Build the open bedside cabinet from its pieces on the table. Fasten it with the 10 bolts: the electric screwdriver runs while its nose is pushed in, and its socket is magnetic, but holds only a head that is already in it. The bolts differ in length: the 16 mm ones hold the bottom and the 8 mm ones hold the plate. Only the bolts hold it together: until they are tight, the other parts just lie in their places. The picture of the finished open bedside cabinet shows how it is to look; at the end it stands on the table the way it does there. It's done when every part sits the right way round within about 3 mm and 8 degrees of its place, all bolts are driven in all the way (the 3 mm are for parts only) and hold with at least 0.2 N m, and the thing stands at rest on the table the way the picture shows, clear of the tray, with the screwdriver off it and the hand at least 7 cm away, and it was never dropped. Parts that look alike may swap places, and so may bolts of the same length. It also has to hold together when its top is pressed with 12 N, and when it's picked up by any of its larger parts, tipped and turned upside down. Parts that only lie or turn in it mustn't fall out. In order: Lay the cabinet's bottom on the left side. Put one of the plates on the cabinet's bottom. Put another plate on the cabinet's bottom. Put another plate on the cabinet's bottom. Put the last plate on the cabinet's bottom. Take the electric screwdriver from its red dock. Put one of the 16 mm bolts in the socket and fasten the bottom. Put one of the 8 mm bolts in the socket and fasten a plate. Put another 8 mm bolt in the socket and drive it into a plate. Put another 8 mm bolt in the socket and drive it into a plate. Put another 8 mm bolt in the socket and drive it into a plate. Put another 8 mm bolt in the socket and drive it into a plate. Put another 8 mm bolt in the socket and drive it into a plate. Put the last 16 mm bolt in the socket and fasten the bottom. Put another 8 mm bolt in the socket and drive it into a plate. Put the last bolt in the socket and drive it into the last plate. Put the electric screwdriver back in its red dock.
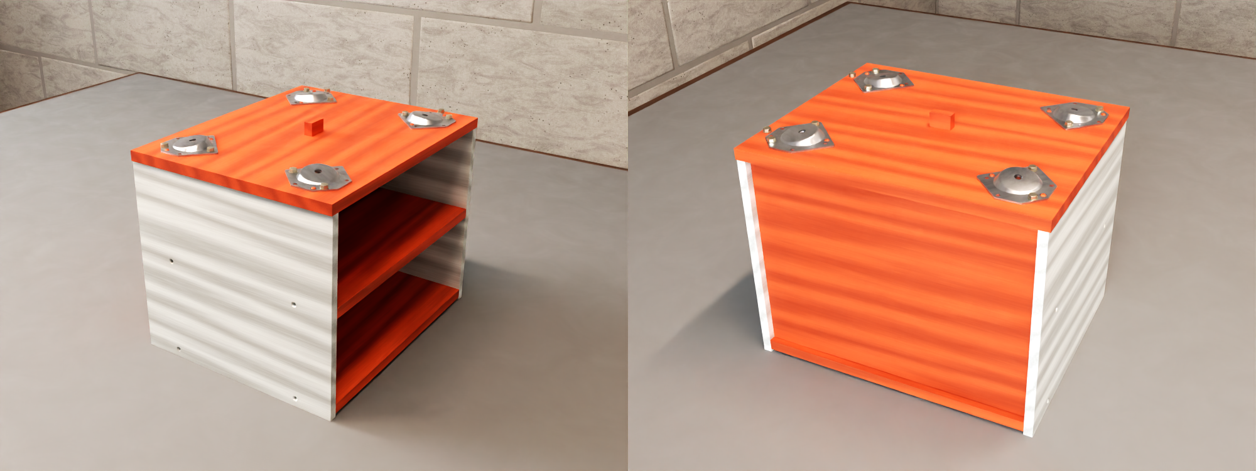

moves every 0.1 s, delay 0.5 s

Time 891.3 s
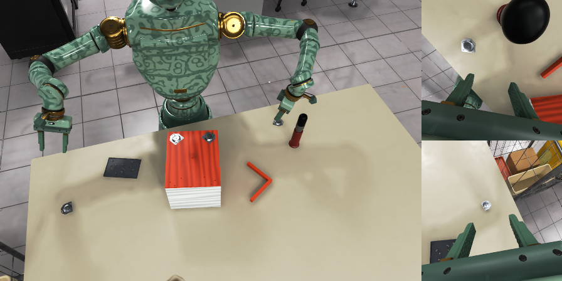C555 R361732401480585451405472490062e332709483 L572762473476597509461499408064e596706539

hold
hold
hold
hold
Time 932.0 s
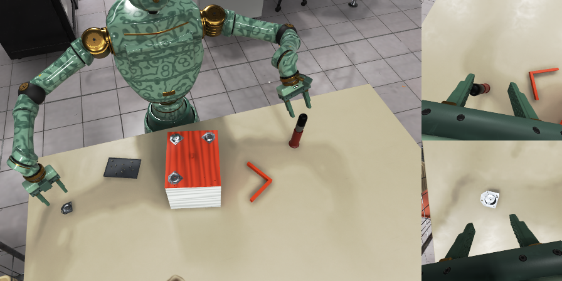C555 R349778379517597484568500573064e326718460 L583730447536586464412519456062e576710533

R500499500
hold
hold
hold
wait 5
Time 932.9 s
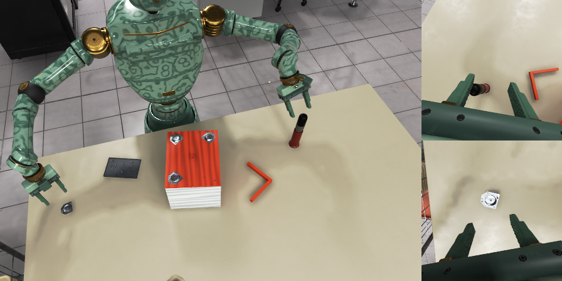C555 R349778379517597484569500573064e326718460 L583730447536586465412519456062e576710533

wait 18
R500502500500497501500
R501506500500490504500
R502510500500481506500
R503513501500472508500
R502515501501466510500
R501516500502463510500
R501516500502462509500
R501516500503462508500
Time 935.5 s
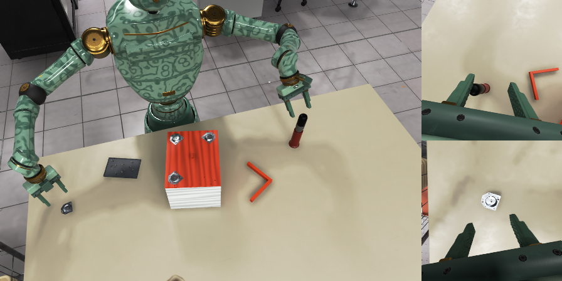C555 R349780379514598486557503582064e328720459 L583730447536586465412519456062e576710533

R501517501503466507500
R501520501503473506500
R500521501502481504500
R500519500
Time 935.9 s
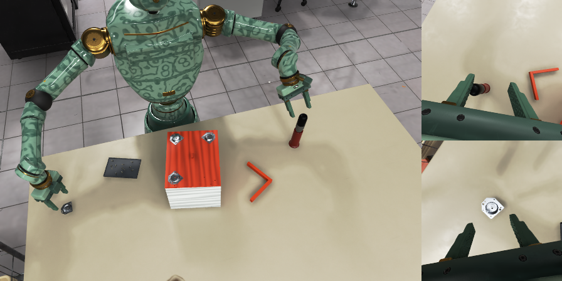C555 R350787379506600494505506600064e334724454 L583730446536586465412519456062e576710533

R500516499
R500511499
R499507500
R501505501
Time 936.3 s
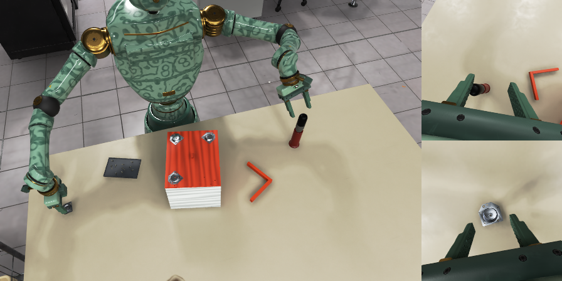C555 R351796380499600499464500593064e341728451 L583730447536586465412519456062e576710533

R501504501
hold
hold
hold
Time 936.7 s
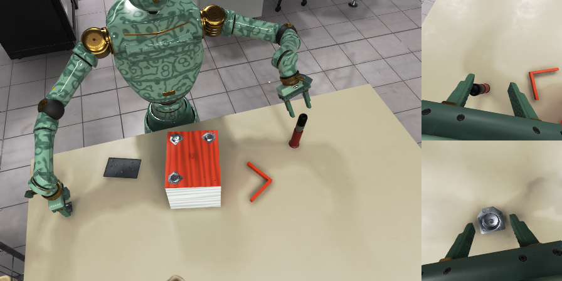C555 R351801379499600499463500593064e343730450 L583730446536586465412519456062e576710533

hold
hold
hold
hold
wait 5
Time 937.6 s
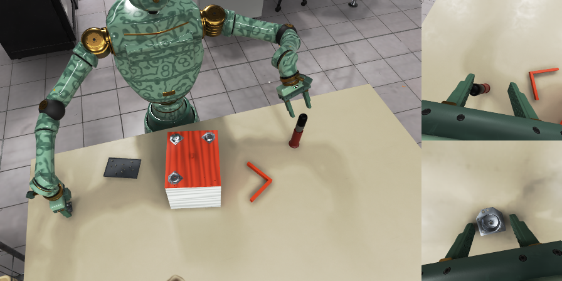C555 R351802379499600499463500593064e343731450 L583730447536586465412519456062e576710533

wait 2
R500499500500499500495
hold
R500500500500500500495
hold
R499499501500500500495
hold
R500499501500500500495
hold
R500500500500500500495
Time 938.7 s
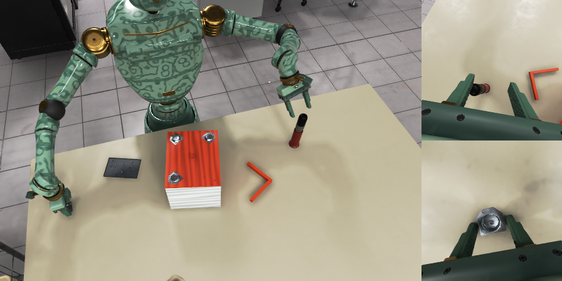C555 R351803379499600499463500593054e344731450 L583730447536586465412519456062e576710533

hold
hold
hold
hold
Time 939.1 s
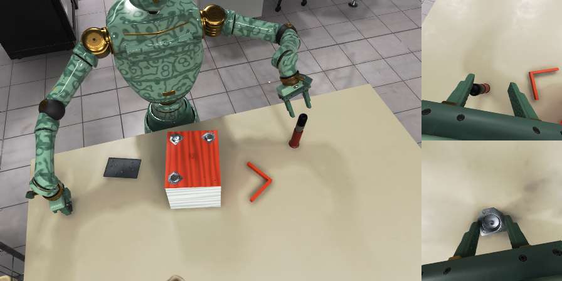C555 R351802379499600499462500593046e343730450 L583730447536586465412519456062e576710533

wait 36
R500500500500500500490
R500493501
R501483503
R507473505499501497500 L491499499501501502500
R516468508499502492500 L479498496502503505500
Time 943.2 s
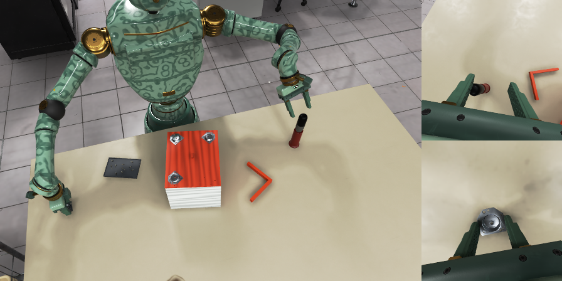C555 R351802379499600499462500593046e344730450 L583730447536586465412519456062e576710533

R528470514499504486500 L465497493503505509500
R538474519499505481500e476489517 L453497491504506512500
R543474522499505477500 L446497491506508515500
R545472521499506474500 L442496491506509517500
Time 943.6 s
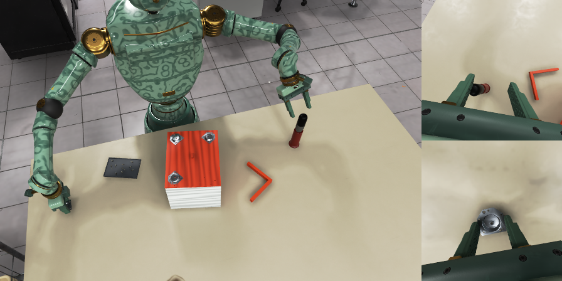C555 R352796380500600498463502593045e339728452 L582730446535587465412518456062e576710532

R545472521500506472500 L442496491506510519500
R545472521500506472500 L443496490507510520500
R544472521501506472500 L444495490506511521500
R542470521501506471500 L443494491506512522500
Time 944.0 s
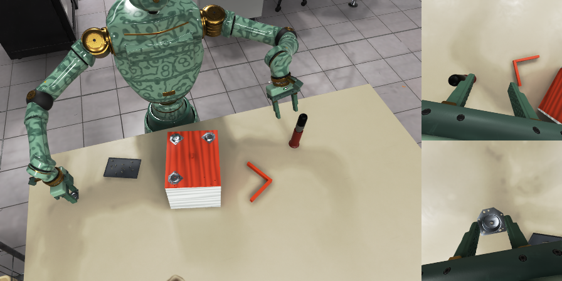C555 R367784387524597495471512595045e329724459 L563729442517593468406505465062e574709523

R539469520501505471500 L443493491505511523500
R537469519502504471500 L440494490505511523500
R537469519503504471500 L439494490505511523500
R538470520503503471500 L441494491504511523500
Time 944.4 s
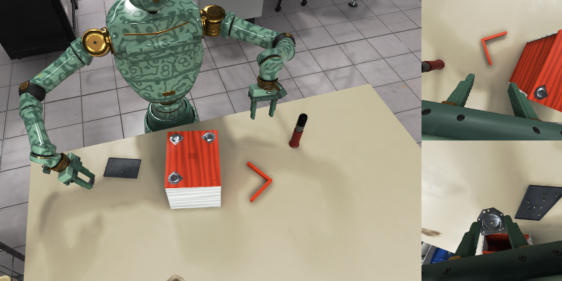C555 R386772396559580491487520597045e322721467 L539728437485596476404480479062e569708512

R540469521503503471500e501523513 L442493492503511523500
R538468521503502471500e508539516 L445491491503510522500
R537467522503502471500e517553520 L445491490503509521500
R537466523503501472500e527561522 L445491490502508520500
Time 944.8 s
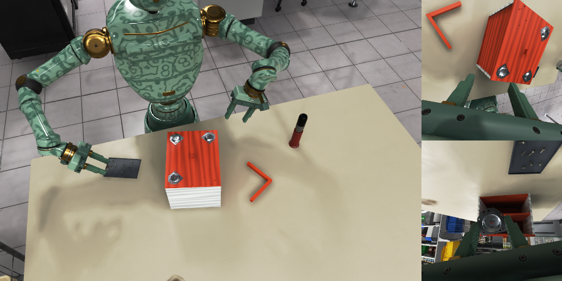C555 R402759405585551488502519598045e318721473 L515725432452587489413451492062e562711500

R536467523503501474500e536562521 L446492491502507519500
R535468522503500476500e544559520 L448494492502506518500
R534472518502500481500e545548515 L452498494501505515500
R531477514501499487500 L458501497500503510500
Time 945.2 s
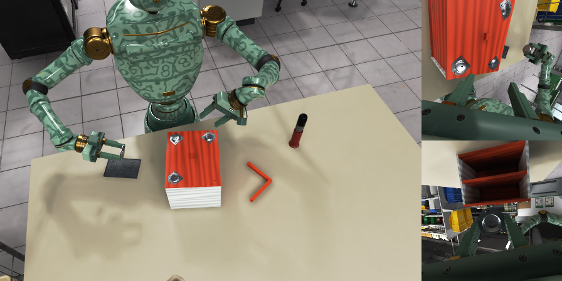C555 R418745414598513487511512599045e320735480 L490723428426567503433426501062e551717489

R525483509501499493500 L466504500500501506500
R518488504500500497500 L472508501
R510494501 L476509502
R504497500 L478509504
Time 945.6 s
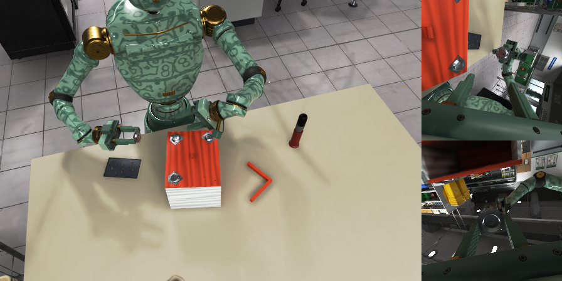C555 R433732423597480487514503599045e337759488 L468721424412546513455411504062e537724481

L481507504
L483506503
L489505502
L495502501
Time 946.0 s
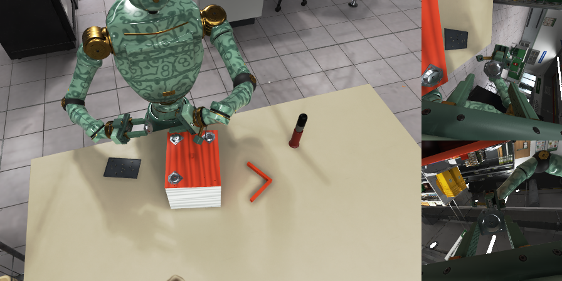C555 R441727425596474487514502599045e343763486 L455724424410541514459409504062e529729479

hold
hold
hold
hold
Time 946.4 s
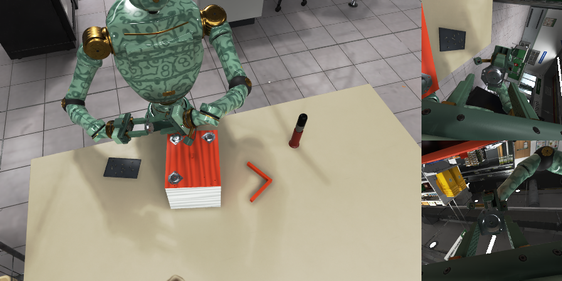C555 R441726425596474487514502599045e343762486 L448727425410541514459409504062e526731479

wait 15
L499500501
L494501501
L488503501500500501500
L488504502
L492503502
hold
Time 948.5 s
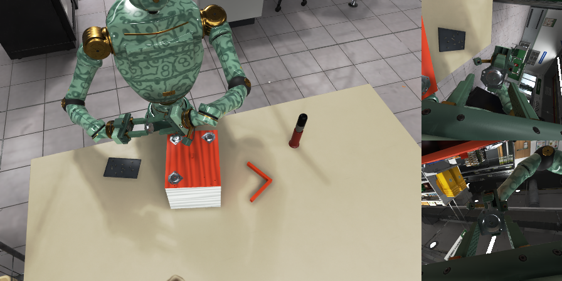C555 R441727425596474487514502599045e343762486 L448727425410541513459409504062e526731479

L499500501
hold
hold
hold
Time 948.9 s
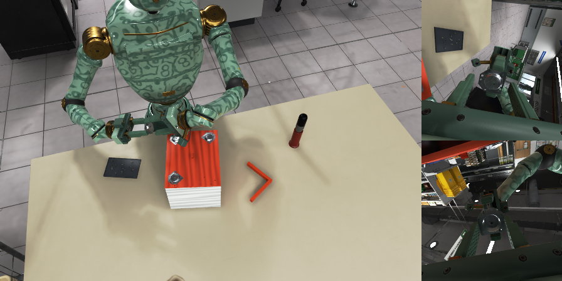C555 R441727425596474487514502599045e343762486 L443728425409540513460408504062e523733479

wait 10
L499500500
hold
L499500500
L499500500
hold
hold
hold
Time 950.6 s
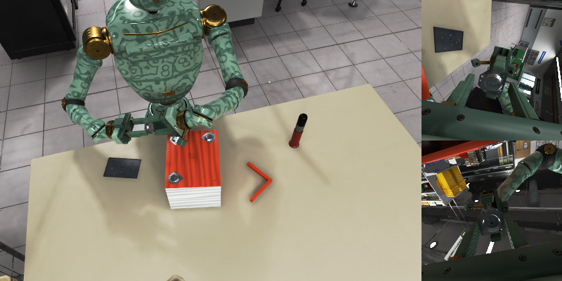C555 R441727425596474487514502599045e343762486 L443728425409540513460408504062e523733478

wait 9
L500499500500500500495
hold
L500499501500500500495
L500500501
L500500501500500500495
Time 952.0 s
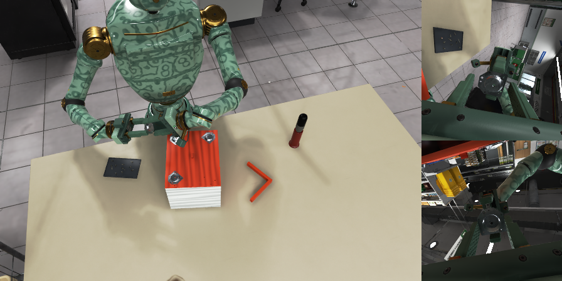C555 R441727425596474487514502599045e343762486 L443729425409540513460408504062e522733478

hold
L500499500500500500495
hold
hold
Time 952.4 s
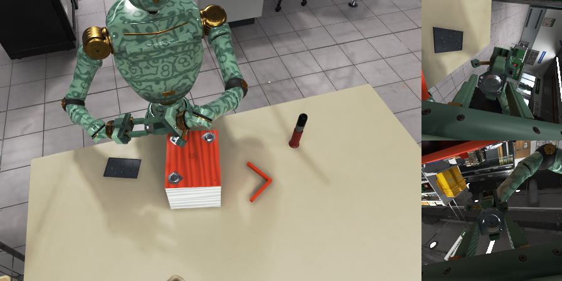C555 R441727425596474487514502599045e343762486 L443728425409540513460408504052e522733478

R500500501
L500499501500499500495
hold
L500499500500500500500
L500499500
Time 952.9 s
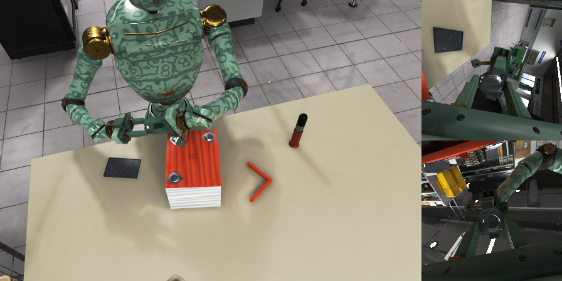C555 R441726425596474487514502599045e343762486 L443729425409540514460408504046e522733478

hold
hold
R500500501500500500517
hold
hold
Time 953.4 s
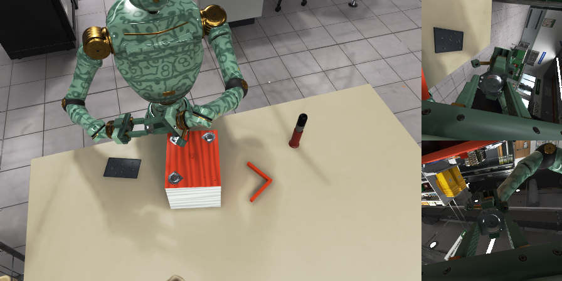C555 R441726425596474487514501599045e343762486 L443729425409540513460409504046e522733478

hold
hold
hold
hold
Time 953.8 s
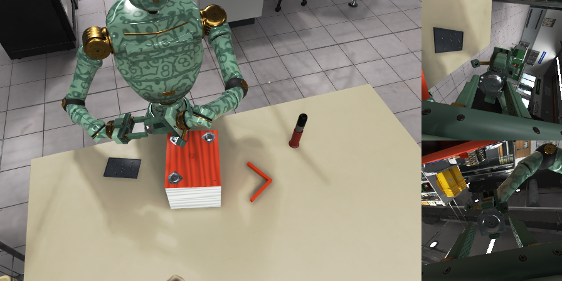C555 R441727425596473487514501599062e343763486 L443728425409540513460408504046e522733478

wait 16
R496501501 L504498500500500500490
R487504502 L513495499
R478506501501500501500 L525495496499500498500
R472507496501502504500 L536498493497501493500
R470507486502505508500 L545502491495503488500
R472506472504509514500 L552506491493504484500
R478504462506512518500e463454477 L554510490492504481500
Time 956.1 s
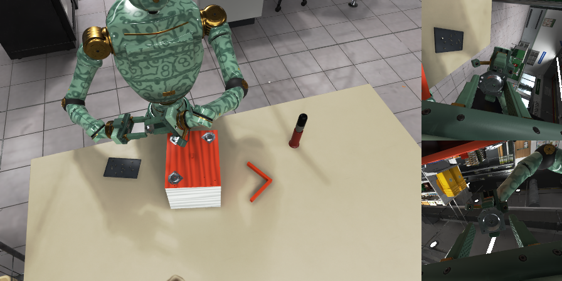C555 R439728426596474487514501599062e342762488 L445728424409540513460409504046e524732479

R484503459507513520500 L554511488491505479500
R485503460507514521500 L555511487491506477500
R484502462507514522500 L558511488491506476500
R482501465507514522500 L560511490492507476500
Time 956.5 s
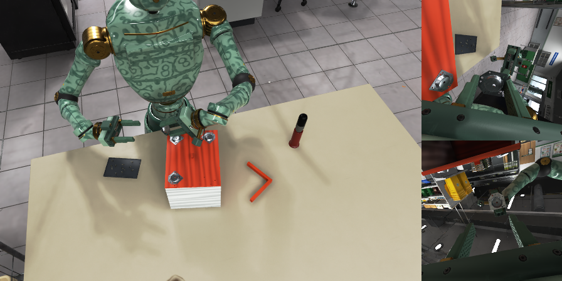C555 R426731419597486479521500598062e332755489 L463728421417555513446416512046e532725479

R480500466507515522500 L561510491492507476500
R479500466507515522500 L560509490493507476500
R480502466507515522500 L556508490494508476500
R479502469507515522500 L555507490495508477500
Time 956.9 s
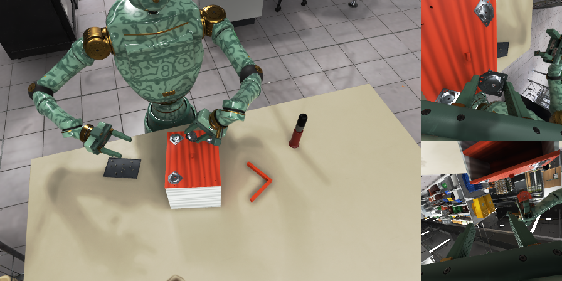C555 R420732402590519461539500592062e319728475 L487732416440579510424440526046e537714478

R474500474507515522500 L553507490496506480500
R468498481507514522500 L547506492496505484500
R461498490507514522500 L536504495497504488500
R457498499507514522500 L522502497499503492500
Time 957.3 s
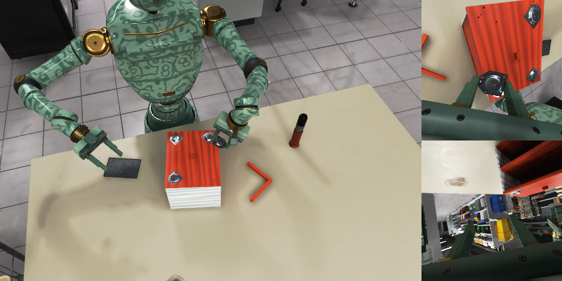C555 R412733387570549448557507582062e321717466 L512736412471596506413471540046e540707479

R456498505507514522500 L509501499
R456498507507514522500 L502500500
R457496509507513521500
R460496509506511518500
